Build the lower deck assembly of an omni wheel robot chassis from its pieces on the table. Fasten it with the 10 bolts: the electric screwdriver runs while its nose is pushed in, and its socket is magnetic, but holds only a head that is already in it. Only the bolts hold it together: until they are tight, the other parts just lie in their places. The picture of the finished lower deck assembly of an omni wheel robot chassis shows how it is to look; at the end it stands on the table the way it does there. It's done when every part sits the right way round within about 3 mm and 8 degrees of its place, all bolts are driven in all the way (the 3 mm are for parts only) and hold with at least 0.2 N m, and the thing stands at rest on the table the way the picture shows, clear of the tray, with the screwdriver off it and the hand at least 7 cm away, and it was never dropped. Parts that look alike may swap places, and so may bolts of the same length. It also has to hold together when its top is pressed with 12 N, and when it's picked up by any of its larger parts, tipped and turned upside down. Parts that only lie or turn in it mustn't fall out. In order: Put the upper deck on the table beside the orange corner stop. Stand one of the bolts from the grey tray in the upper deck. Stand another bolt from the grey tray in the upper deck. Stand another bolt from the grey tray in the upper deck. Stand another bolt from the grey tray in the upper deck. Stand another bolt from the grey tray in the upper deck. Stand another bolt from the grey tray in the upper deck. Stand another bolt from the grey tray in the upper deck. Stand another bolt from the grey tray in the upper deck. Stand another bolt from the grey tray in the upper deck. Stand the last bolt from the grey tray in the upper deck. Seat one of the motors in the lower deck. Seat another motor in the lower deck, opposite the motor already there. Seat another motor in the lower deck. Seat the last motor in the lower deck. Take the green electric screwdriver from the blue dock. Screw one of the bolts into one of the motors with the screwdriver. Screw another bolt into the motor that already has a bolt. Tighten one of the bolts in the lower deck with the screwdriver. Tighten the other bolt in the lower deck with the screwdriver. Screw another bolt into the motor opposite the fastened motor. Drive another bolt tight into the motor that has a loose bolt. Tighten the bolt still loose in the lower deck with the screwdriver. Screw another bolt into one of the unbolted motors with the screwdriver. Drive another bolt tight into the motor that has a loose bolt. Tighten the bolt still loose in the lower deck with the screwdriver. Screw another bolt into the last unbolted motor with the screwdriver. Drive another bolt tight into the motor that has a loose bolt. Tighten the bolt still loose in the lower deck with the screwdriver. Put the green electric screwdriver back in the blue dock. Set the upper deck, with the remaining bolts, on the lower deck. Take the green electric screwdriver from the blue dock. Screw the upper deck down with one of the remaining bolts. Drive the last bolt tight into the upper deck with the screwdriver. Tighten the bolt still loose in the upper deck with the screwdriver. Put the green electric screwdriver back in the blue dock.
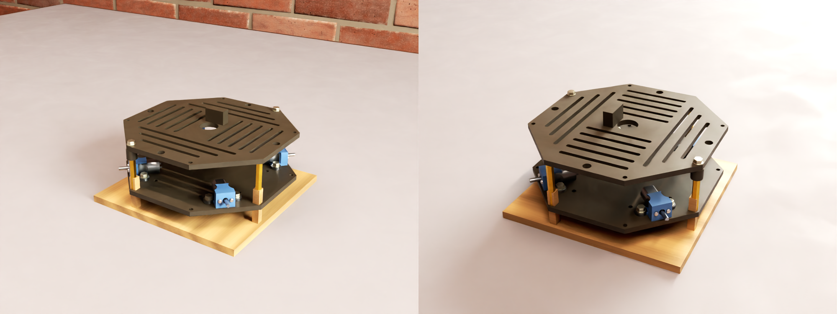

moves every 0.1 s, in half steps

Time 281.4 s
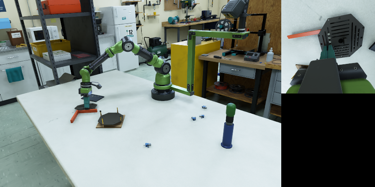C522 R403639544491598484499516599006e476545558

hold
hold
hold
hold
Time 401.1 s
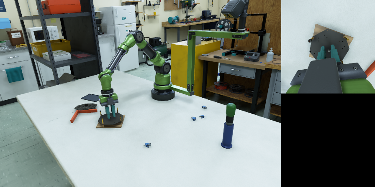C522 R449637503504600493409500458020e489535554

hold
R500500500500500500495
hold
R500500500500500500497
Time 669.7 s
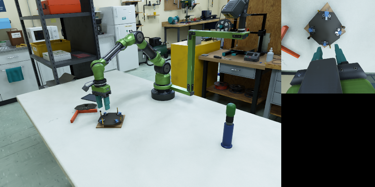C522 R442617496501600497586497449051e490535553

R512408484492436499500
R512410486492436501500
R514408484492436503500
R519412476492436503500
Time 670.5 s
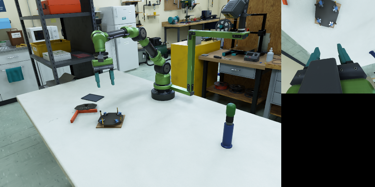C522 R451583485505599488594500535060e494531554

R562486436491438507500
R568496435491438507500
R571502437489438507500
R575502444489438509500
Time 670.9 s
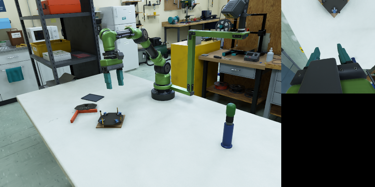C522 R467580470507598483563509577060e497533549

R576502448489438509500
R580502449489438509500e510506485
R582500449488440510500
R582500451488440510500
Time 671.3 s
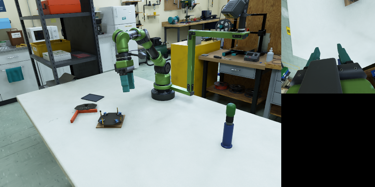C522 R482581460508598480526518595060e500534545

R584498451486440510500
R585498455486440512500
R588496460488440512500
R590496466488440514500
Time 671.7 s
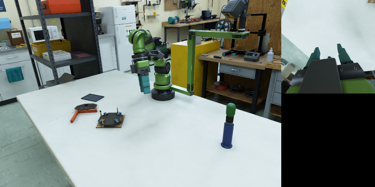C522 R502580448510596475475527593060e505536540

R593496471486440514500
R594500475486440514500
R595502473486440516500
R594502475486440516500
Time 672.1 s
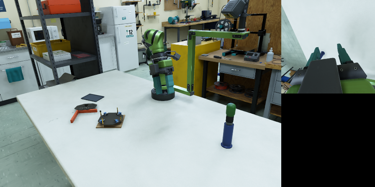C522 R523580442511595470434530569060e511536536

R594500479486442516500
R593498483485442518500
R595498487485442518500e527508484
R592498491485442518500
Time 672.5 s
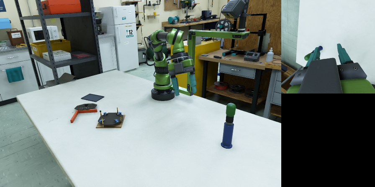C522 R541580438513593466410525535060e517538533

R592500493485442520500
R594500495485442520500
R597502500485444520500
R597508501485450518500
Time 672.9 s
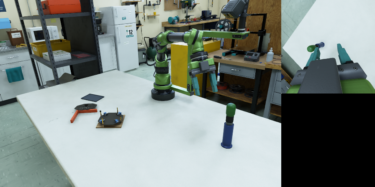C522 R563580437515591462402510486060e525540530

R596516503488458516500
R588524506492474511500
R576528509495488503500
R555532508
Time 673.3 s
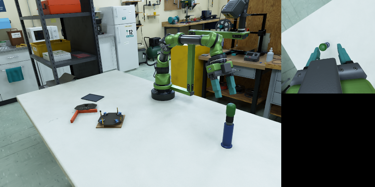C522 R582585438516590459407500464060e534542528

R531534506
R514526504500502500500
R504512501
hold
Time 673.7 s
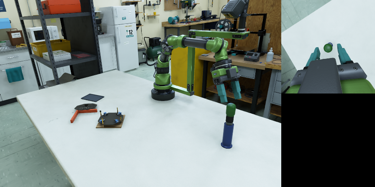C522 R587590439516590459406500465060e535543527

hold
hold
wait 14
R500506500
R505532493
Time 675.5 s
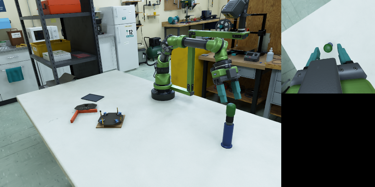C522 R587591439516590459406500465060e535543527

R510570485
R512586484
R508562489
R503524496
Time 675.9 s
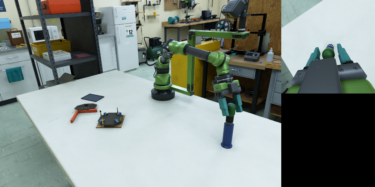C522 R589605436515590459406500465060e536548523

R500504500
hold
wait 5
R500500500500500500460
R500500500500500500460
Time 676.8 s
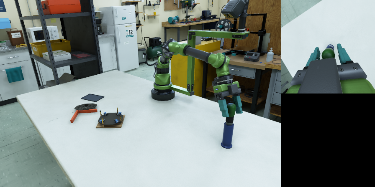C522 R589606436516590459406500465059e536548523

R500500500500500500460
R500500500500500500460
R500500500500500500462
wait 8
R500486500
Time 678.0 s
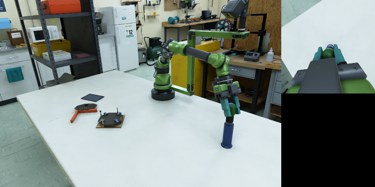C522 R589606436516590459406500465038e536548523

R500468500
R500444500
R500432498
R500432500
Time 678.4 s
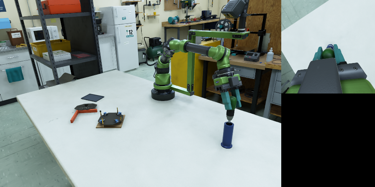C522 R589596436516590459406500465038e538547524

R500438502
R500450502
R500462500
R497478506
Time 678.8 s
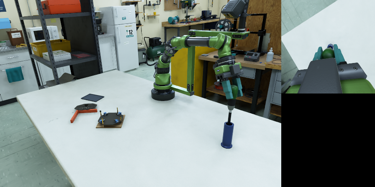C522 R589585436516590459406500465038e541546526

R496490516
R493498519
R491498519
R493500521
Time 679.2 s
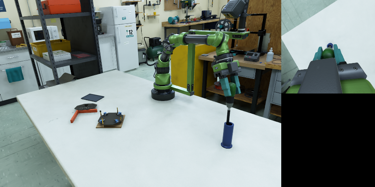C522 R587584439516589458406500465037e537541529

R493500521
R493502523
R493502521
R495502522
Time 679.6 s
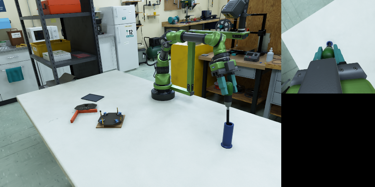C522 R586584443516589457406500465037e534537532

R493504519
R494504515
hold
hold
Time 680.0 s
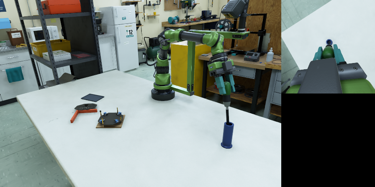C522 R585585445516589457406500465037e532535534

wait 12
R499500504
R499490504
R497464506
R497444508
R497454508
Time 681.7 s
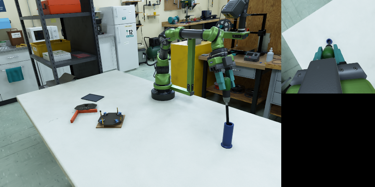C522 R585578446516590459406500465037e533535535

R499478504
hold
hold
hold
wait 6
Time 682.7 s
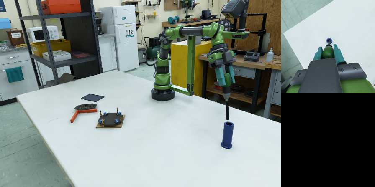C522 R585576447516590459406500465037e534534535

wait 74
R498498500
R478500497
R452502493
R425502489502504498500
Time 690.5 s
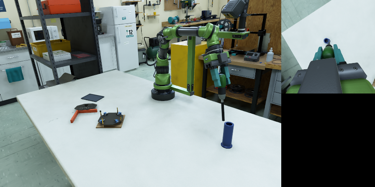C522 R578576446516590459406501465037e531533536

R405502487504512499500
R396506481504518499500
R394506479505520497500
R394506477505522497500
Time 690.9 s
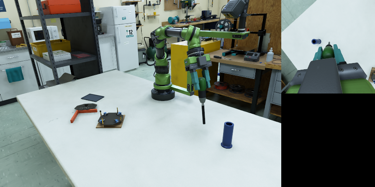C522 R555577442513591460403504478037e522533538

R396504477506522497500
R398506480506522497500
R399506484505522497500
R396506489502522498500
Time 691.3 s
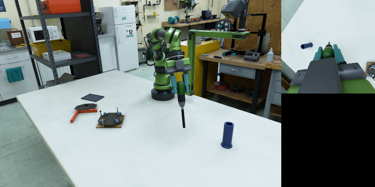C522 R533579438509592462400507494037e516535536

R393504497504522499500
R390502505504522499500
R392502509503522496500
R395504517503522496500
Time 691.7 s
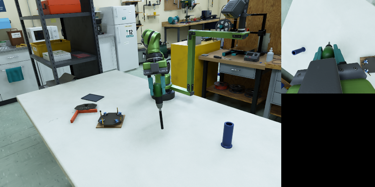C522 R510580440505593464401509511037e509536538

R396504522504522499500
R398502524504522499500
R396504524502524498500
R397506526502524498500
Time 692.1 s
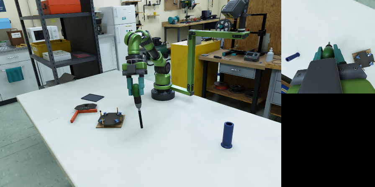C522 R487581446500594465405510528037e502536541

R397508530502522498500
R401508532502522498500
R404508537502522498500
R405506543502524498500
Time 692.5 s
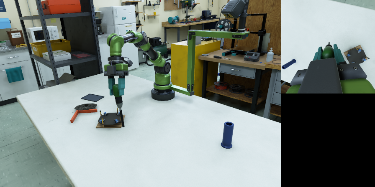C522 R466583453496594468411511544037e496537544

R406506549502524498500
R409504558502522498500
R414502565500522498500e470492540
R416504569500522500500
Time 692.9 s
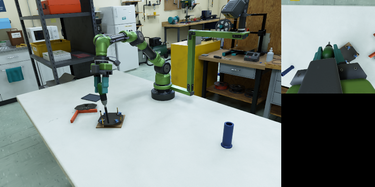C522 R449584465492595469419512557037e490536551

R420506569500522500500
R422508570500524500500
R424510570500524498500
R425510570500522498500
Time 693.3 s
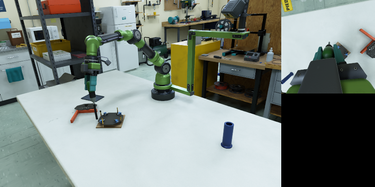C522 R430586482487595471431513571037e486535559

R425506572500522498500
R429506577500522500500
R434508582500522500500
R439506586500524500500
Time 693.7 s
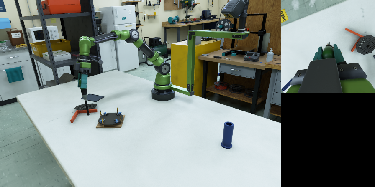C522 R415588499483595473444513582037e483534565

R443506589498524500500
R449504592498522500500
R454504597498522500500e496492546
R456504597498522500500
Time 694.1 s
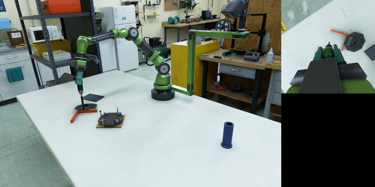C522 R405590520479595475459515590037e482532575

R456506595498522500500
R457506593500518500500
R457506593500512500500
R460506583
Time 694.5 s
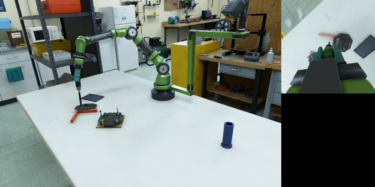C522 R396591540476594477470515594037e481532582

R465510574
R475520551
R486528530
R494522511
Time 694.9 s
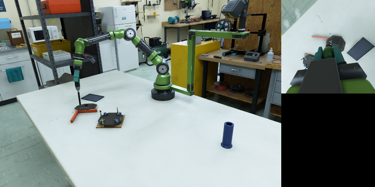C522 R391596549476594477469515594037e478534587

hold
hold
hold
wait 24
R499510510
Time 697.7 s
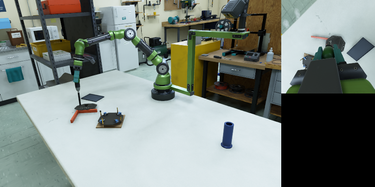C522 R391596549476594477469515594037e478534587

R499524522
R498530528
R500518516
hold
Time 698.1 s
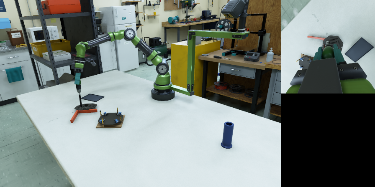C522 R391602554476594477470515594037e478535589

hold
hold
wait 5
R500502500
R500506500
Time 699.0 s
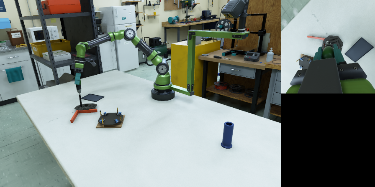C522 R391602554476594477469515594037e478535589

R500510500
R500508500
hold
hold
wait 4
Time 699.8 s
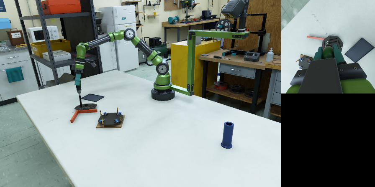C522 R391603554476594477469515594037e478535589

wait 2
R500502500
R500496500
R502490500
R500488500
hold
